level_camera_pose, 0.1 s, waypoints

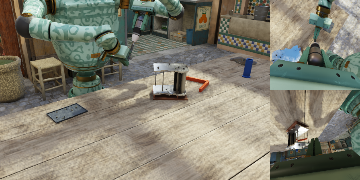R -40 365 1084, 37 72 59, -84 -1 54, 2. L 17 225 1172, -29 84 -45, -86 -2 51, 35. Base. Camera 553, 0 42 91, 100 0 0
R490591521537572559416499554002 L504556543471584455414498551035 B500500500

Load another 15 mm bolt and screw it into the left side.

R490591521537573558416499555000 L504556543470584454414497551000 B500499500
